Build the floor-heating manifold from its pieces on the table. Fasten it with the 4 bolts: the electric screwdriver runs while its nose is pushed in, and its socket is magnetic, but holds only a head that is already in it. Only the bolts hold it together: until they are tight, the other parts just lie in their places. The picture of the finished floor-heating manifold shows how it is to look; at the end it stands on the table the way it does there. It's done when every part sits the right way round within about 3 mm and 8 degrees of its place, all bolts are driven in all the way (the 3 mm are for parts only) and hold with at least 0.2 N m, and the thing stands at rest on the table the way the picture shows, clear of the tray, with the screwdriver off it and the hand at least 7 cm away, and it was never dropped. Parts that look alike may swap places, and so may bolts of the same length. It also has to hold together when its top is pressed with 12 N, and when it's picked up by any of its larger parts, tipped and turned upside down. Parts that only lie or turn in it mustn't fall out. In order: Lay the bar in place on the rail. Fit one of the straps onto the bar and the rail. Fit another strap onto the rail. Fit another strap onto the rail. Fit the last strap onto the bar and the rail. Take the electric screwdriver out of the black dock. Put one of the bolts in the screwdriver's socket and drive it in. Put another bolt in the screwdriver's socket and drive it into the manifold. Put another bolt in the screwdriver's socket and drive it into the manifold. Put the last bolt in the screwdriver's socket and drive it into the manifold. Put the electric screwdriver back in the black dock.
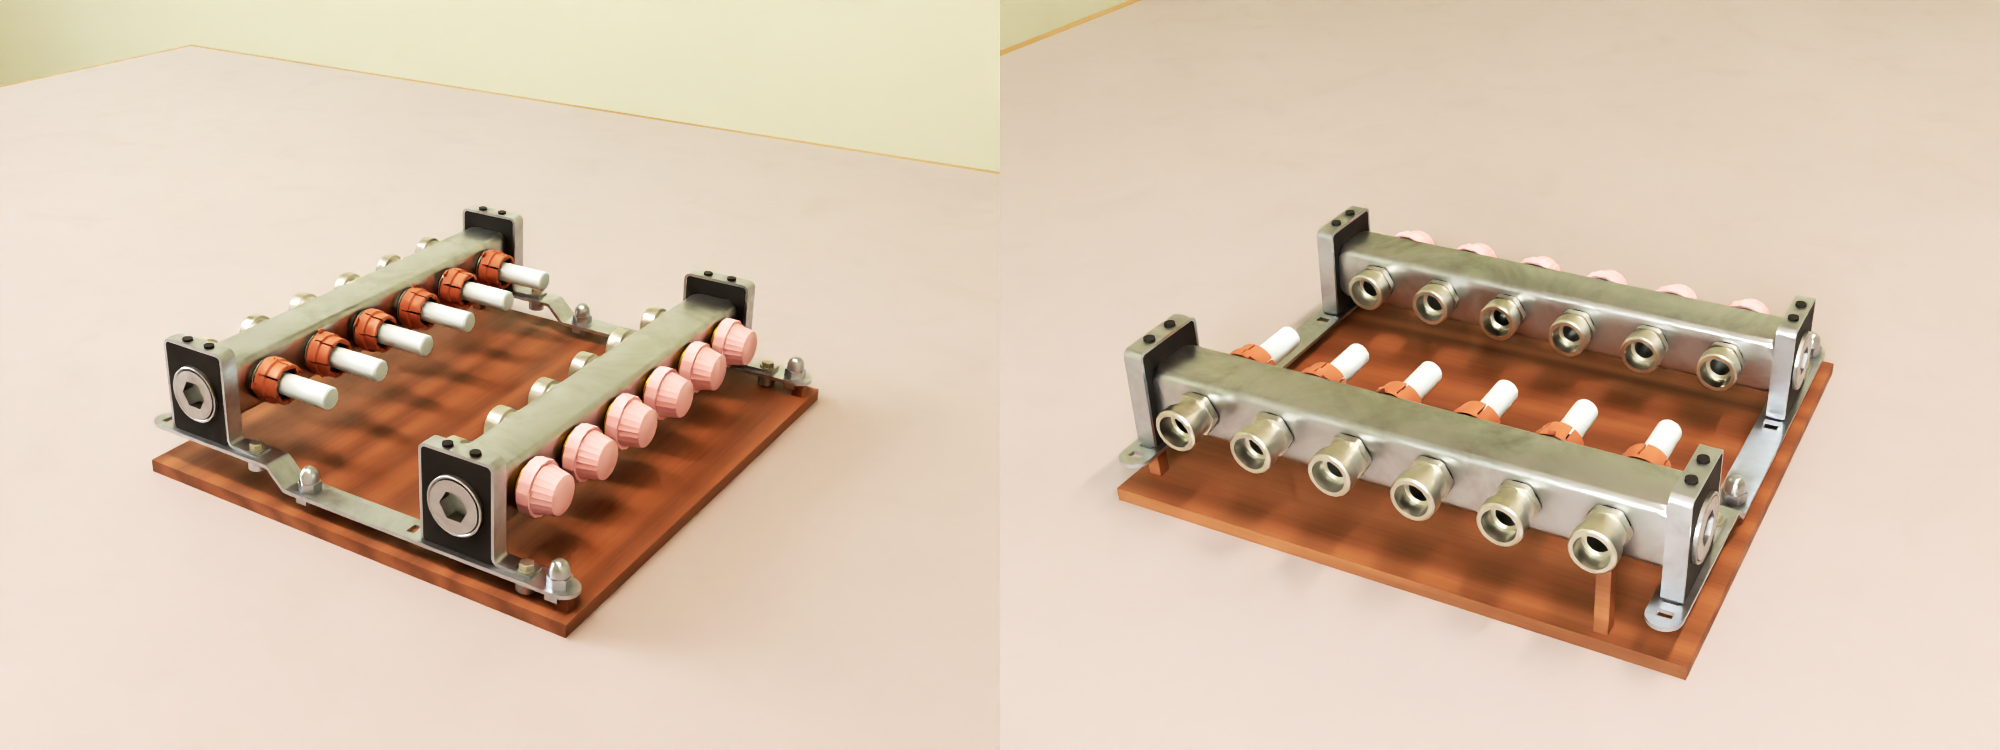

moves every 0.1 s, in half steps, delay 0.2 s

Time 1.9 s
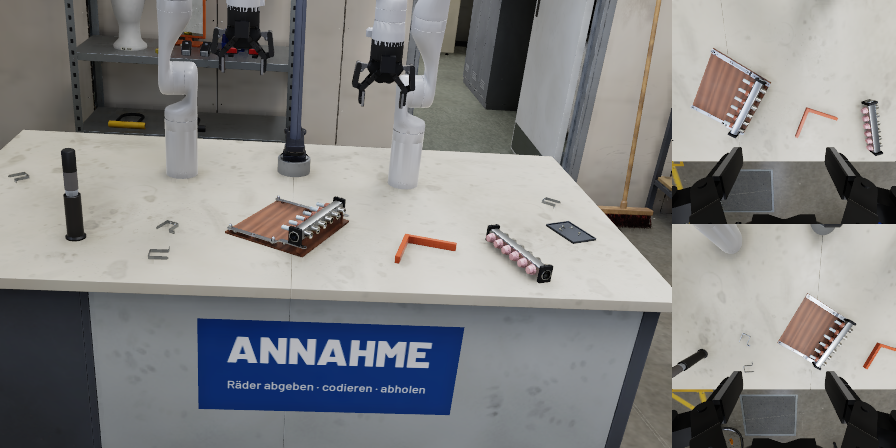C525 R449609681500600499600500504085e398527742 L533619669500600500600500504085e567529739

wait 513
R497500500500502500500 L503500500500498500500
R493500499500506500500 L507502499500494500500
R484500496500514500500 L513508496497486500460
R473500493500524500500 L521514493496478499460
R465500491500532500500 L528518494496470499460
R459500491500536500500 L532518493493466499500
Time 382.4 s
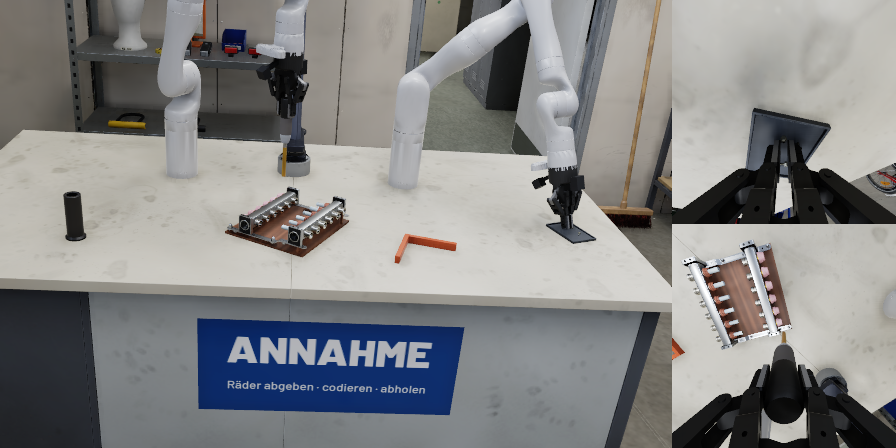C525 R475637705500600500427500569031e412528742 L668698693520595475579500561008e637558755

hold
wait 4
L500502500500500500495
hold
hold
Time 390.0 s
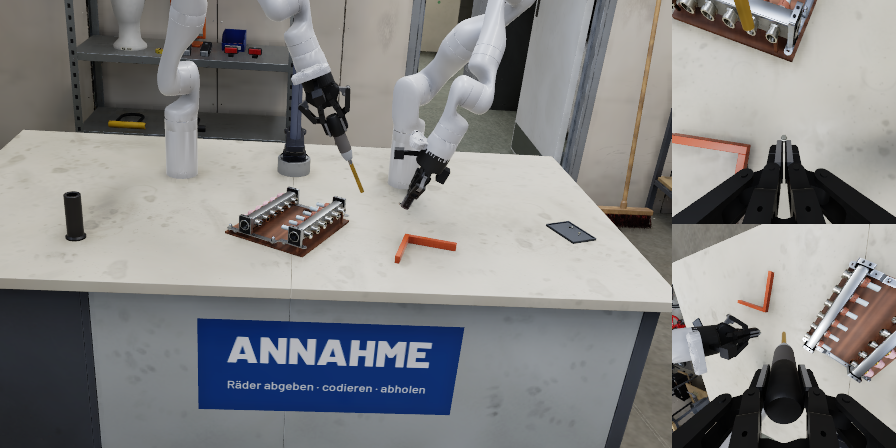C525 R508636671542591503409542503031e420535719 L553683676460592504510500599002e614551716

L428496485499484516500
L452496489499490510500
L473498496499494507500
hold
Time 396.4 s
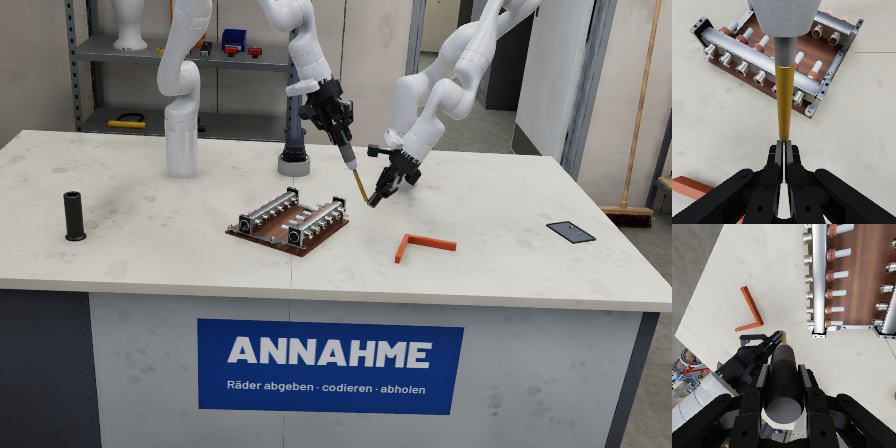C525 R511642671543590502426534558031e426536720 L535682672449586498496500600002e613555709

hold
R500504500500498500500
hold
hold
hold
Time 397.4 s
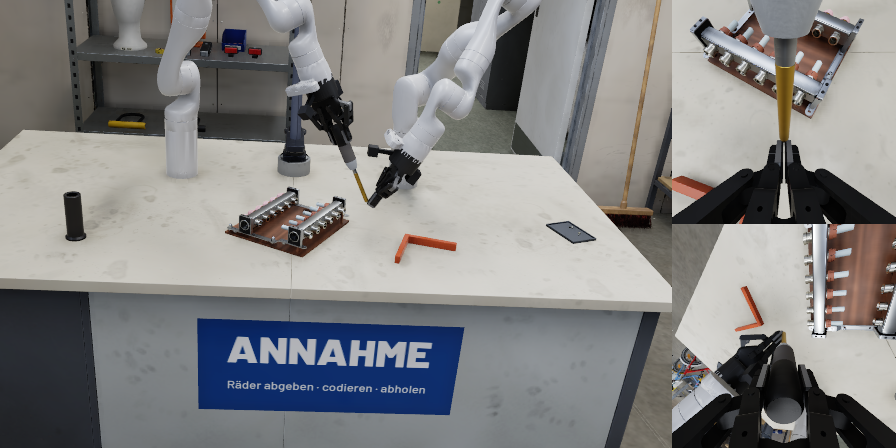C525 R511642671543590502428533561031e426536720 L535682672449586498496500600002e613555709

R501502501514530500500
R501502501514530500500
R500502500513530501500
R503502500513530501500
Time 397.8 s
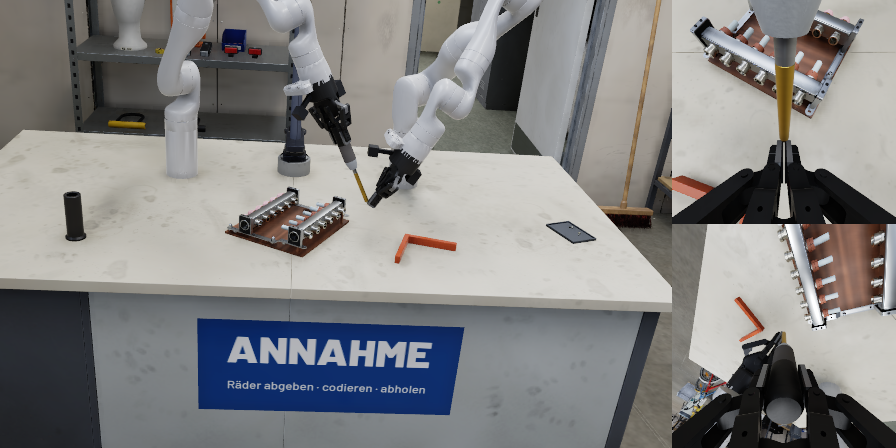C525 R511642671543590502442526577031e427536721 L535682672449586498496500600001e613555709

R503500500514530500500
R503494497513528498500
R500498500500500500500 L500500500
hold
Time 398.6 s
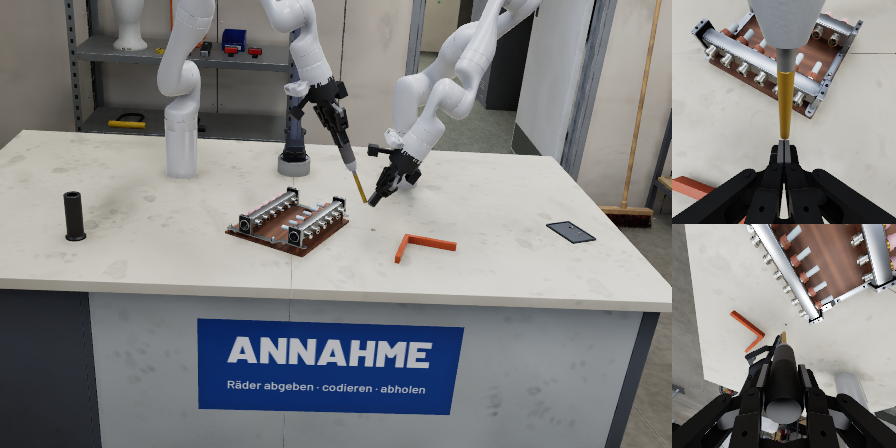C525 R511643671542591502457518589031e429536722 L534682672448585498496500600000e613555710

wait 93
R497496500
R494490500
R482480499499498501500
R467472499499496504500
R446470498500492508500
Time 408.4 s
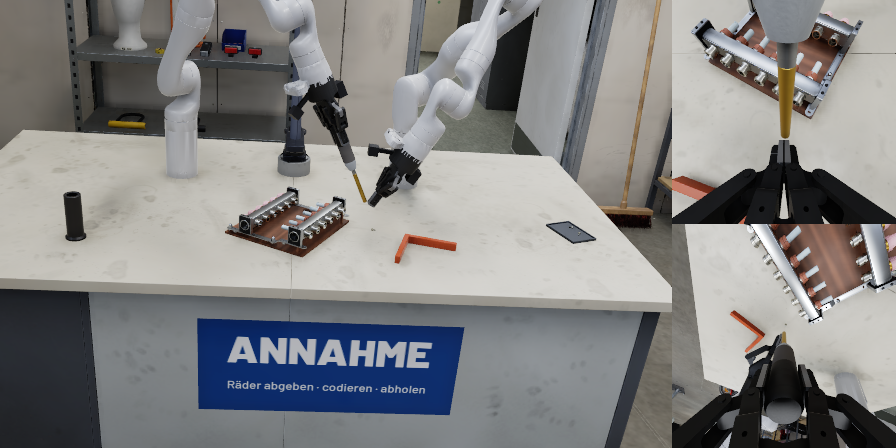C525 R510642671542591502457518589031e427536723 L534682672448585498496500600000e614555709

R426474498499488516500
R411478494497486520500
R407476493497484523500
R402478491497484523500
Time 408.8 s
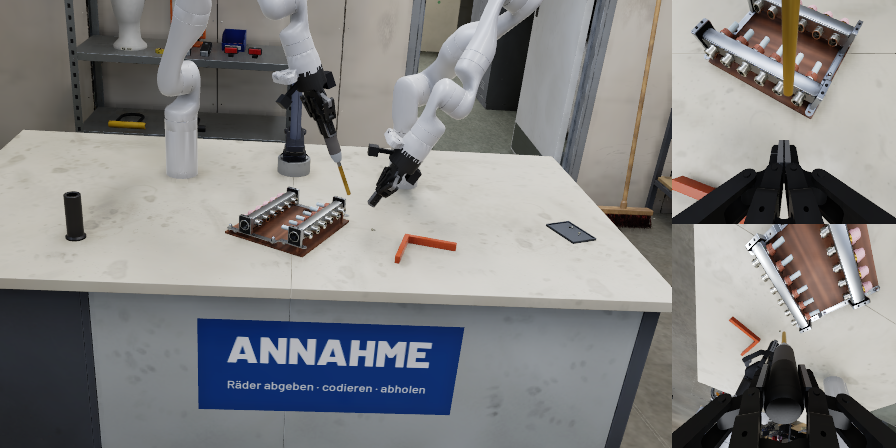C525 R500637671536593503451516586031e424534725 L534682672448585498496500600000e614555710

R402478491497482523500
R399480491496482521500
R402480491495482523500
R405480494493484521500
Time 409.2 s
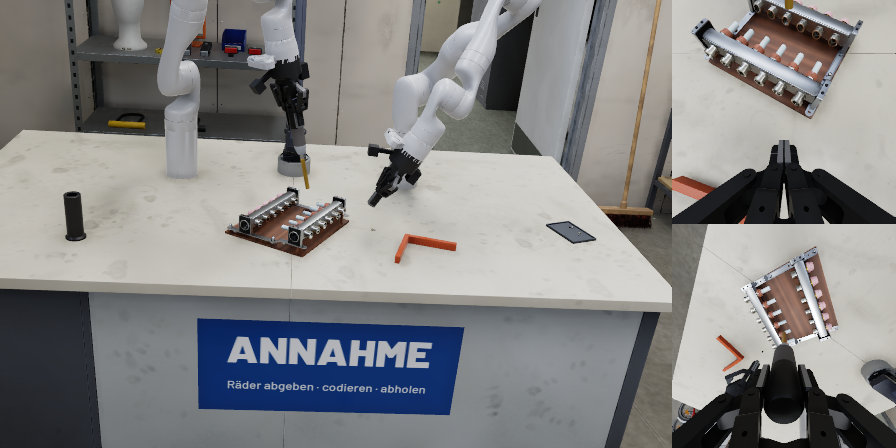C525 R480632670520598504440509579031e419532728 L534682672448585498496500600000e614555709

R412480495495486520500
R433484497496490516500
R458490498497492511500
R480496500
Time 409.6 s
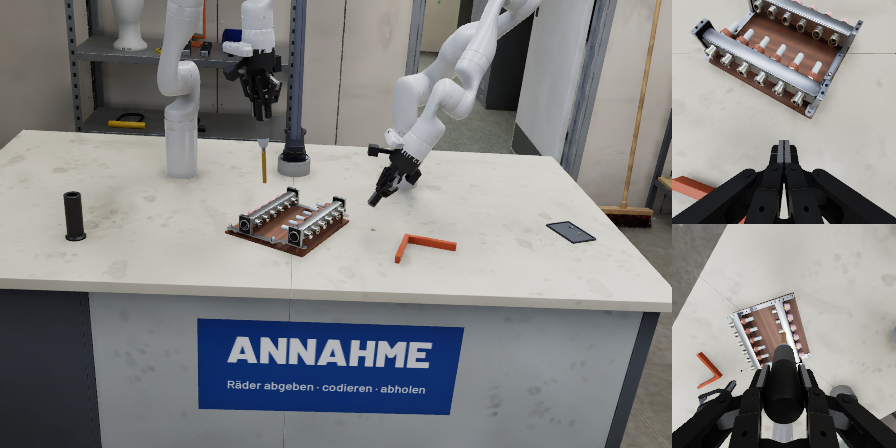C525 R460628668506600501430503571031e414530732 L534682672448585498496500600000e614555709

R493498499
hold
hold
hold
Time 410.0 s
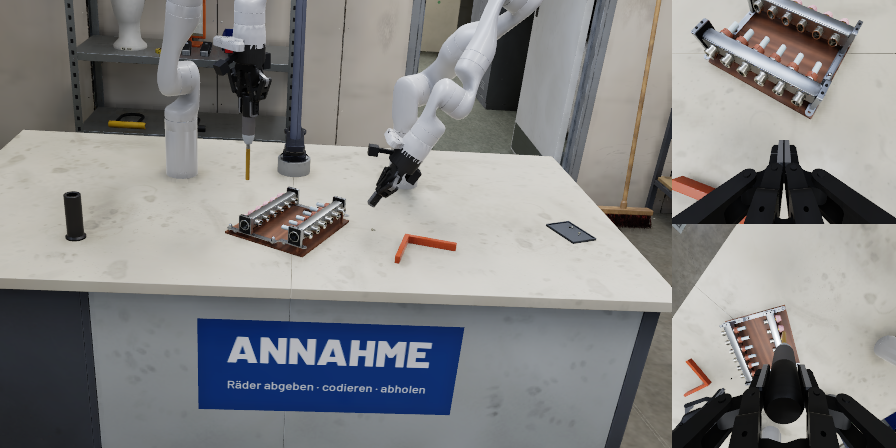C525 R454627668501600500427500569031e413530733 L534682672448585498496500600000e614555709

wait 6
L500500500500500500514
L500500500500500497511
L501502501501498493500
L504506501501494484500
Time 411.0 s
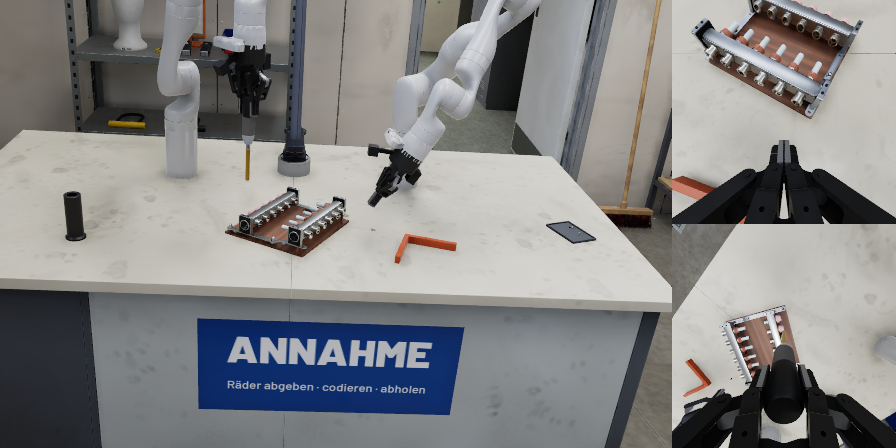C525 R455627668501600501427500569031e413530733 L534682672448585498496500600000e614555709

L506510503501490476500
L506510503502490469500
L506510503504488467500
L506508503505486466500
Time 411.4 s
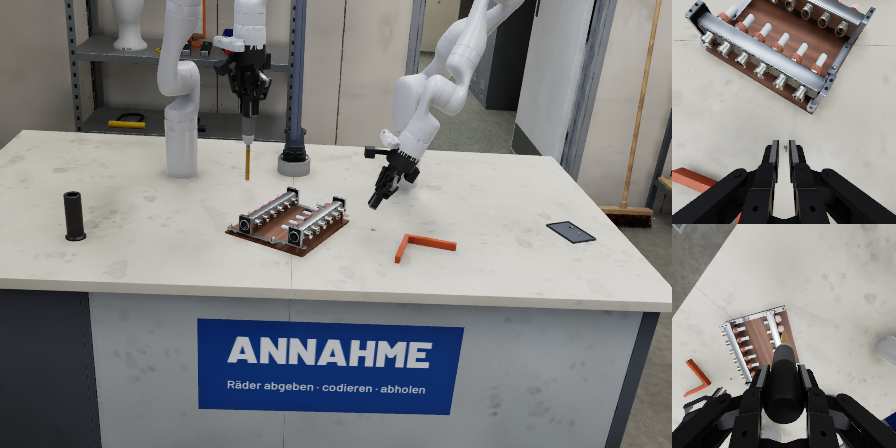C525 R455627668501600500427500569031e413530733 L535683673460591496491500600011e597546709

L507508504507488465500
L507506501505488463500
L509508503505488463500
L507510501507488465500
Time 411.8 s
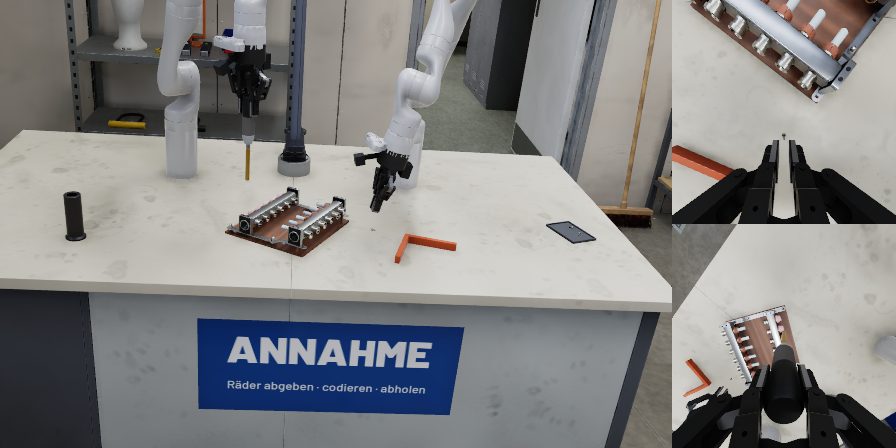C525 R455627668501600501427500569031e413530733 L536685673479598498483499599011e578541709

L509514503508488466500
L506520503507490470500
L504528504504492479500
L501530501
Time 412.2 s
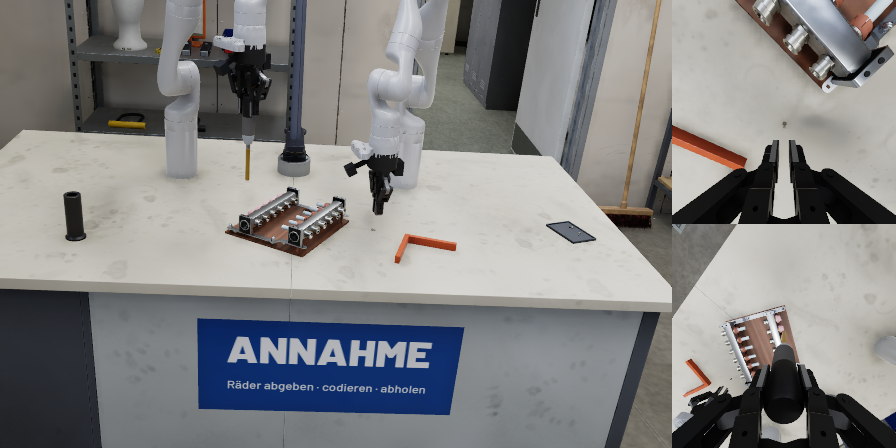C525 R455627668501600501427500569031e413530733 L538687673503600502474499597011e557541707

L501524499
L501514499
L501506501
hold
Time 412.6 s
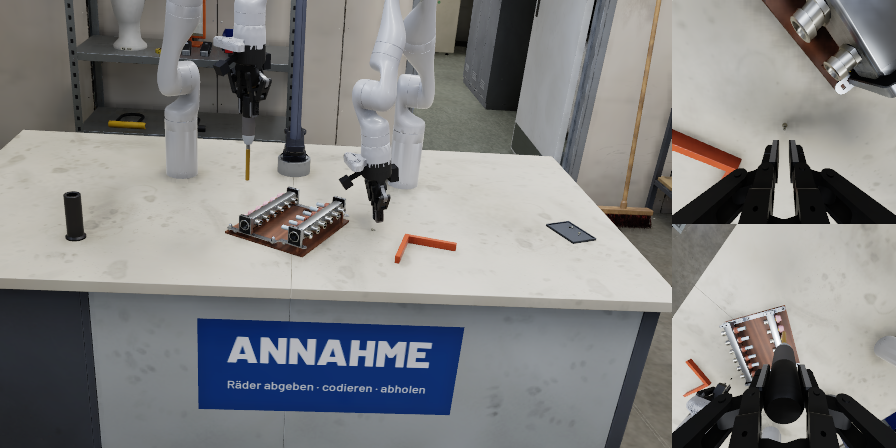C525 R455627668501600501427500569031e413530733 L538693674512599504471500596011e549545702

hold
hold
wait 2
L499500499501500499500
hold
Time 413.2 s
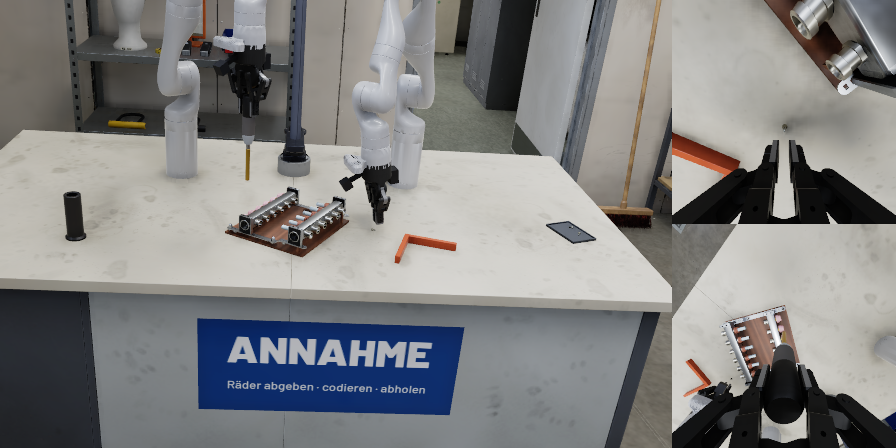C525 R455627668501600500427500569031e413530733 L538694674512599504471500596011e548545701

hold
hold
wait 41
L500500500500502500500
L500500500500506500500
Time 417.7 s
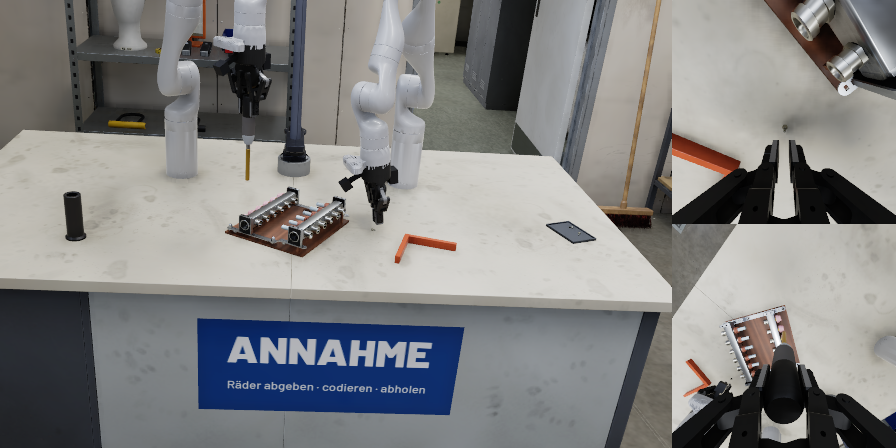C525 R455627668501600500427500569031e413530733 L538694674513599504471500596011e548546701

L500502500500514500500
L499504499500522500500
L499506499500528500500
L500508497500528500500
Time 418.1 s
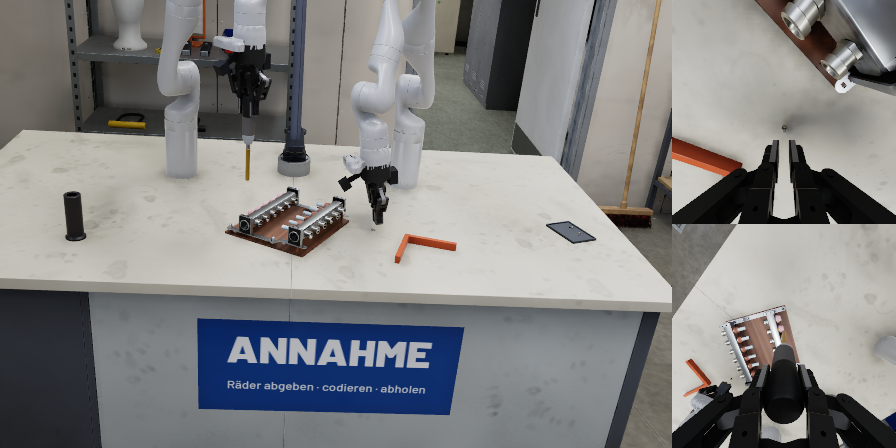C525 R455627668501600500427500569031e413530733 L538694674513599503478500597011e548546701

L500512497500524500500
L499514499500516500500
L499516501500508500500
L500512500
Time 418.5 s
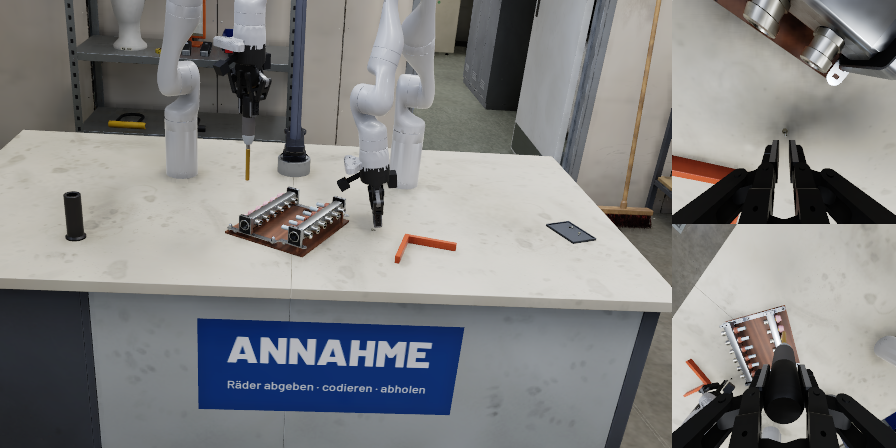C525 R455627668501600500427500569031e413530733 L538696673514599501496500600011e548546700

L500510500
L500506500
hold
hold
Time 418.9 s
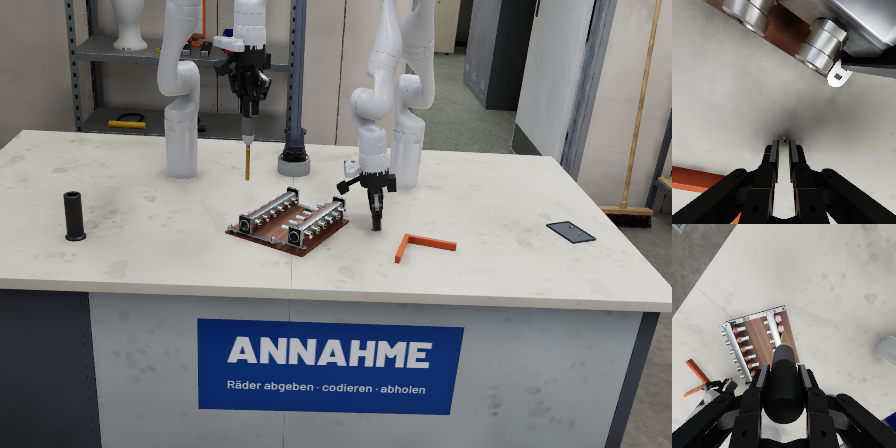C525 R455627668501600500427500569031e413530733 L538699673514599501498500600011e547548698

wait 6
L499500499500502500489
hold
L500500500500500500500
hold
hold
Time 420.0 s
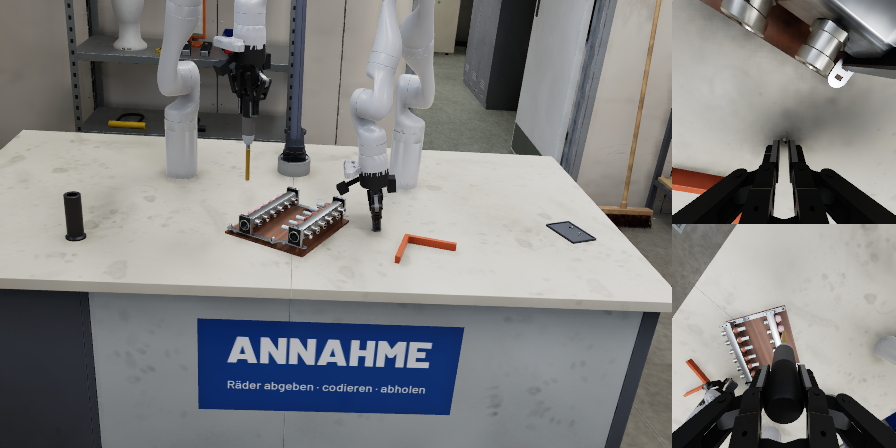C525 R455627668501600500427500569031e413530733 L538699673514599500499500600003e547548698

hold
L500500500
hold
hold
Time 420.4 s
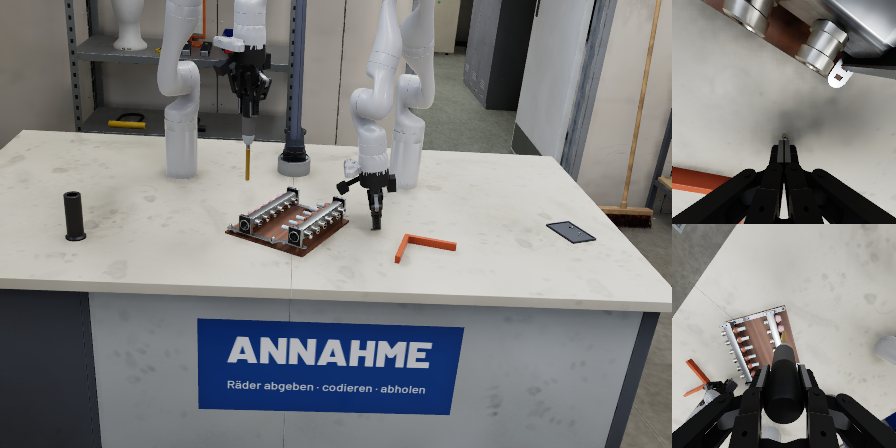C525 R455627668501600500427500569031e413530733 L538698673514599500499500600000e547548698

hold
hold
hold
hold
hold
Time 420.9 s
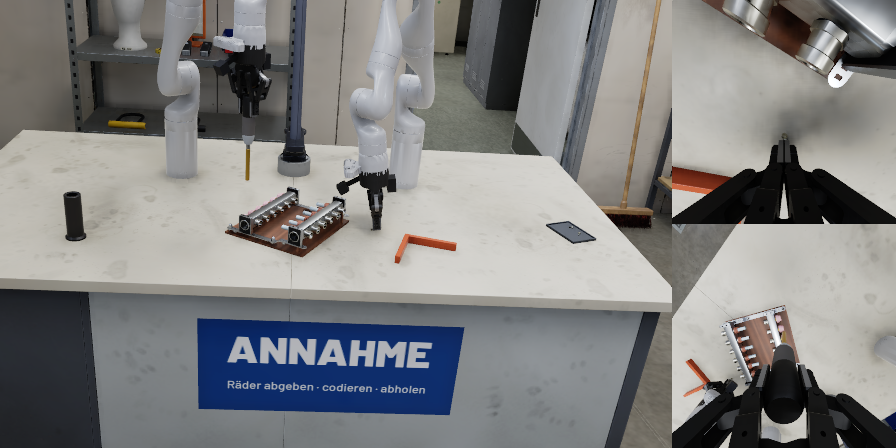C525 R455627668501600501427500569031e413530733 L538698673514599500499500600000e547548698

hold
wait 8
L500500500500500500514
L500498500500500500511
hold
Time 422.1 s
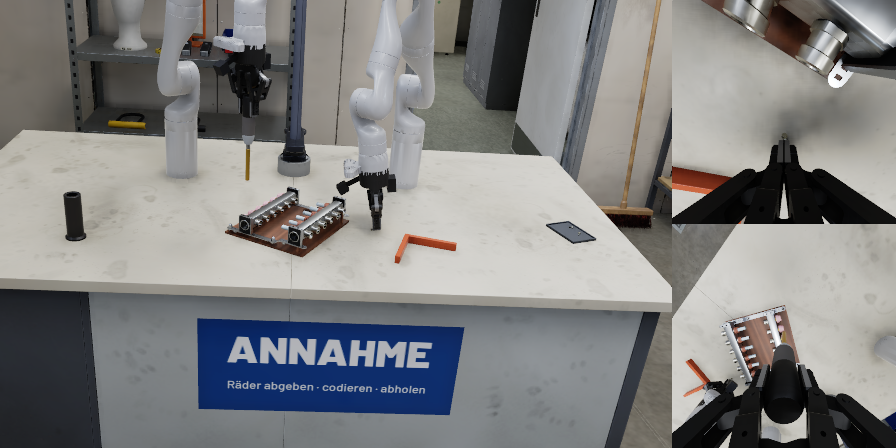C525 R455627668501600500427500569031e413530733 L538698673514599500499500600000e547548698

L500496500499500501500
L500496500
L500492500
L500488500
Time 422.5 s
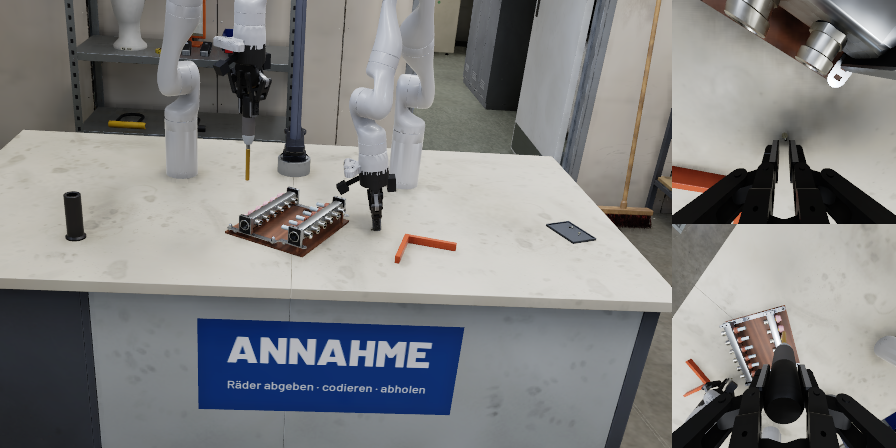C525 R455627668501600501427500569031e413530733 L538698673513599500499500600011e547548698

L501480499
L500478500
L500482500
L500490500
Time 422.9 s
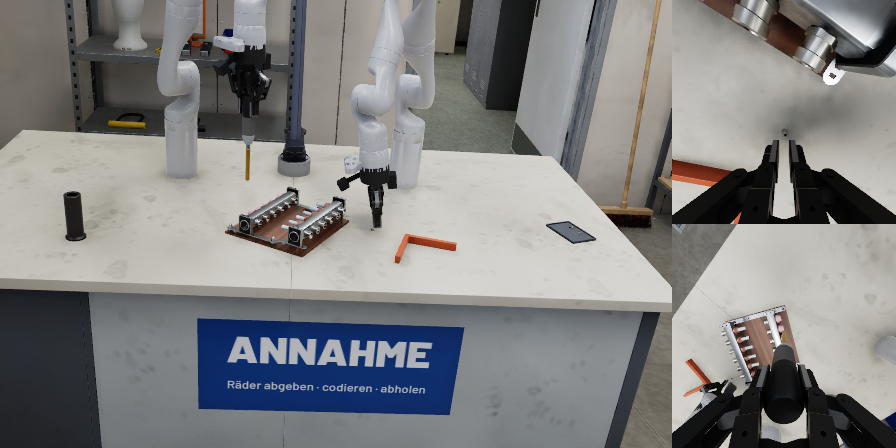C525 R455627668501600501427500569031e413530733 L538695673513599500499500600011e548546700

hold
hold
hold
hold
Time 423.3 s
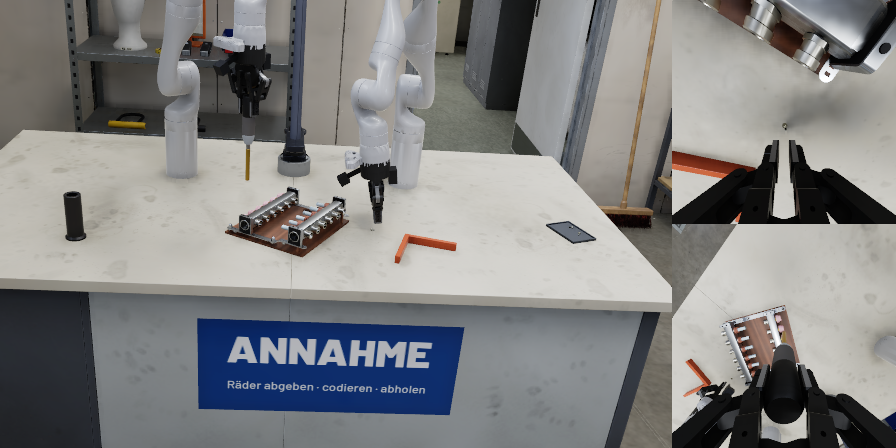C525 R455627668501600500427500569031e413530733 L538693673513599500499500600011e550545702

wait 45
L499502501500496500500
L499506501500492500500
L499510501500484500500
L499514501500480500500
L497518503500482500500
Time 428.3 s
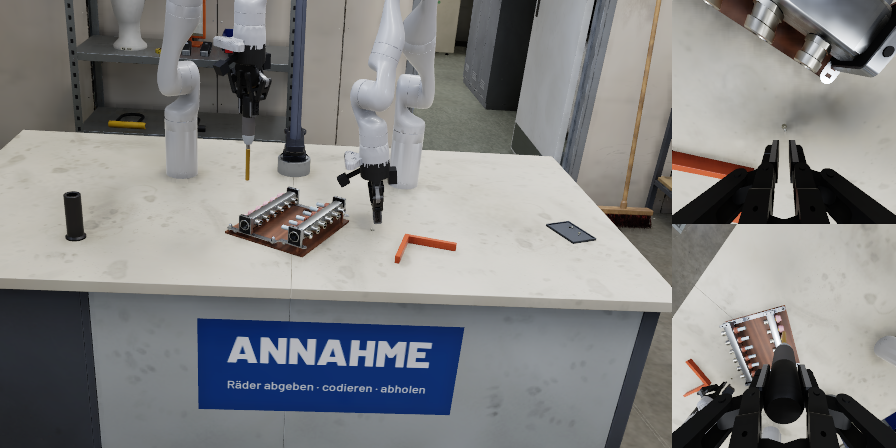C525 R455627668501600500427500569031e413530733 L538693673513599500496500600011e549545702

L499520504500488500500
L499516501500494500500
L501512501
L500508500
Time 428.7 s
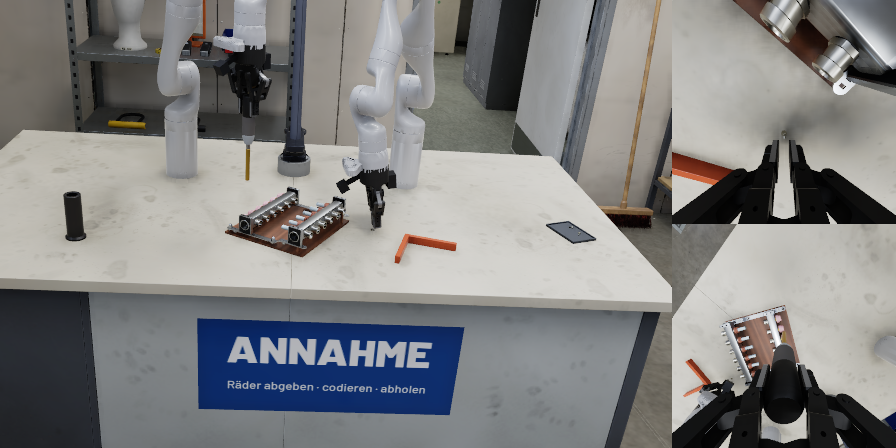C525 R455627668501600500427500569031e413530733 L537697674513599502484500599011e547547699

L501506501
L500502500500500500500
hold
hold
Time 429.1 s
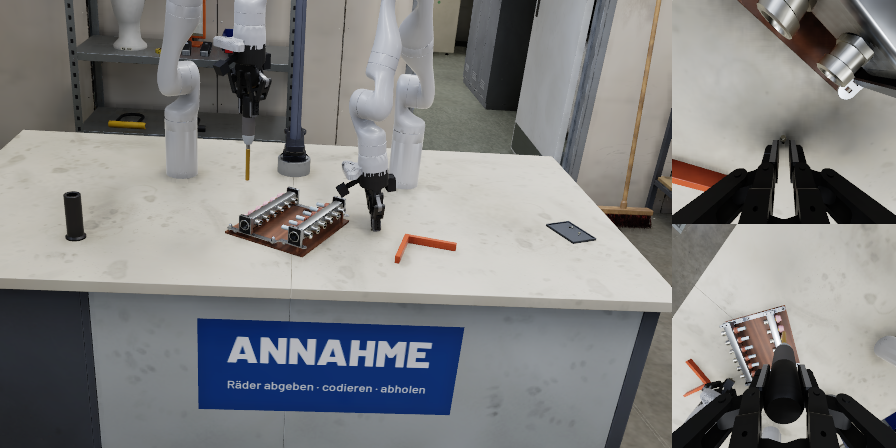C525 R455627668501600500427500569031e413530733 L537699674513599502483500598011e546548698

hold
hold
hold
hold
L500502500
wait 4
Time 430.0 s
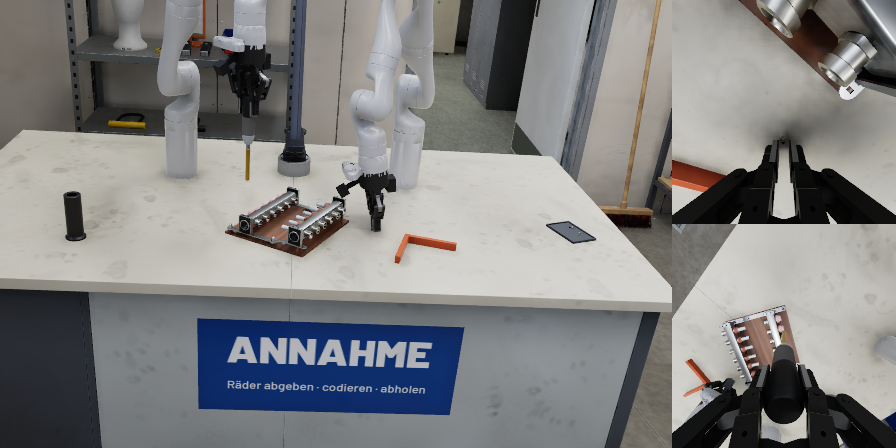C525 R455627668501600500427500569031e413530733 L538699674513599502483500598011e546549697

hold
hold
L500502500
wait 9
L503500500
L503498500
L503500500
hold
hold
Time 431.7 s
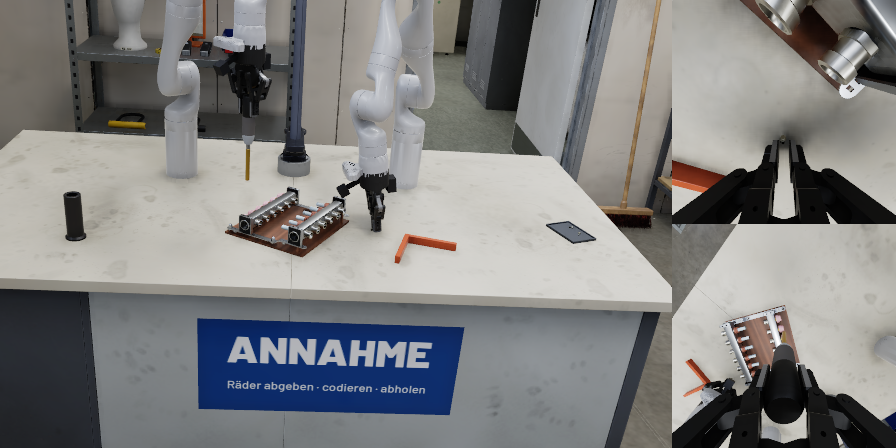C525 R455627668501600501427500569031e413530733 L538699674513599502483500598011e546549697

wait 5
L499500499500500500489
hold
hold
hold
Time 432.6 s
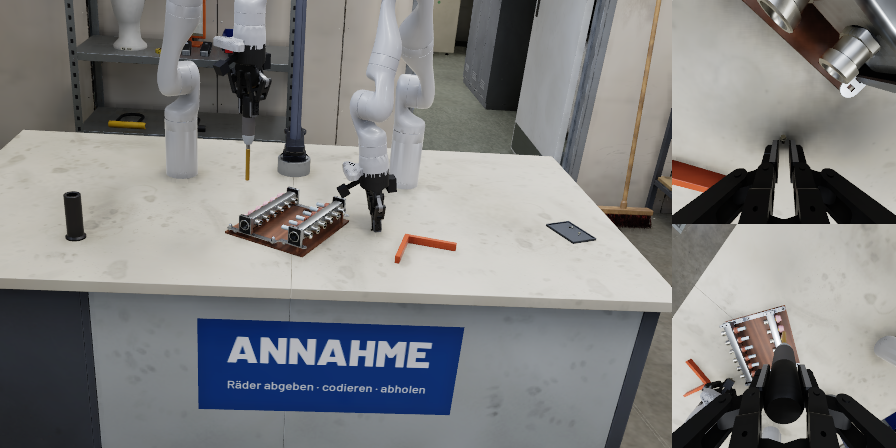C525 R455627668501600500427500569031e413530733 L538699674513599502483500598010e546549697

hold
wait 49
R506500500499498499500 L500496500
R516500501497494497500 L500490500
R534502502496486493500 L499476499
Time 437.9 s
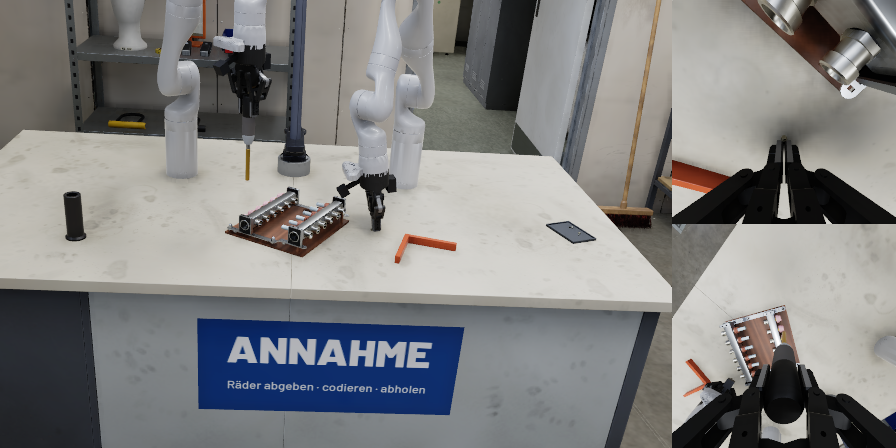C525 R455627668501600500427500569031e413530733 L538699674513599502483500598002e546549697

R551504502493480490500 L500464500
R567506503493474487500 L497460500500500506500
R572506506491472486500 L497464500499502513500
R575506506491470483500 L497474500497504523500
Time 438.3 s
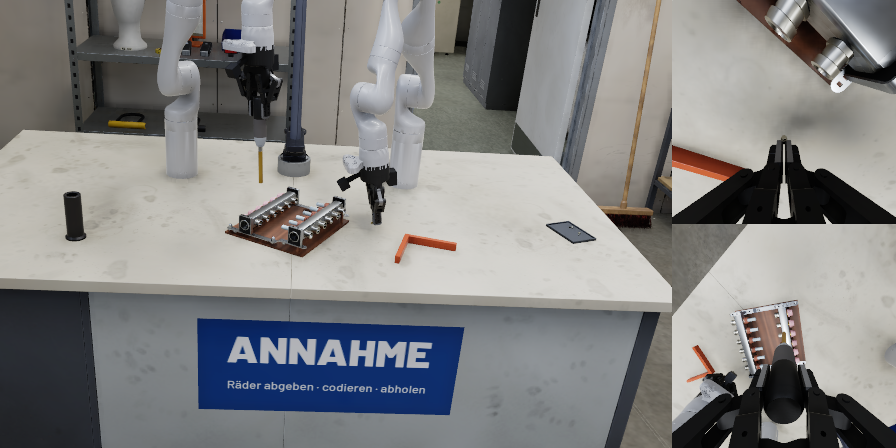C525 R463628668506600497420507560031e413530733 L538694674513599502483500598002e548546701

R575506506493470482500 L496482499496504530500
R575508503493470482500 L496488499496504535500
R572508501494472483500 L494490497495504537500
R569508501496472482500 L496492496496504538500
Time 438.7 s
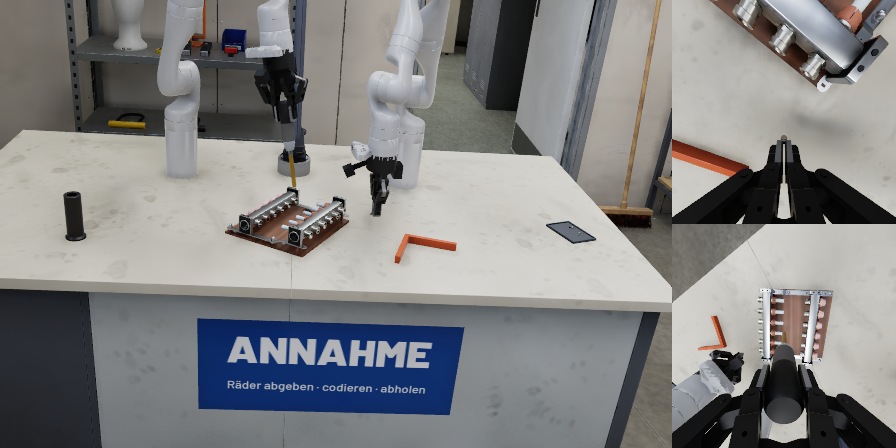C525 R479630669518598494411519541031e414530732 L537688674496600500485500599002e560542706

R569508498496472482500 L494492497496506538500
R571508499497472480500 L496490496496506538500
R572506503498470482500 L494492497496506538500
R564510503498474484500 L493492496496504541500
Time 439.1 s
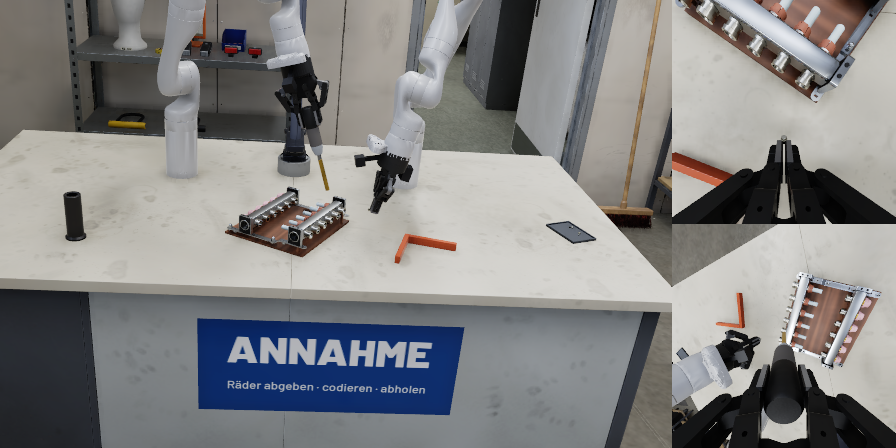C525 R494632669531595496407531520031e417531728 L536686673471596497489500599002e584543707

R554512505500480486500 L491490497496504541500
R535514504500488492500 L493490496498506540500
R517510500500496494500 L494492497499506538500
R508506500 L497492497499504533500
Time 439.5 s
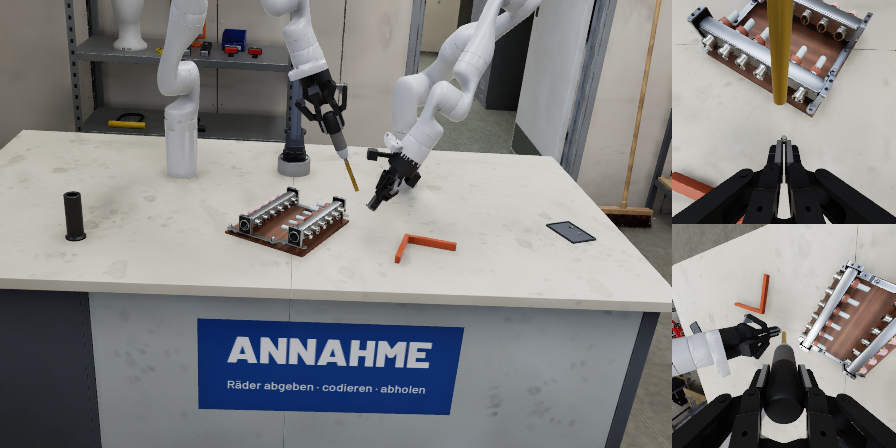C525 R507635670541591502409541504031e420534721 L535684673447585496493500600002e613555708

L497494497497502523500
L497496497499502513500
L497498500500500506500
hold
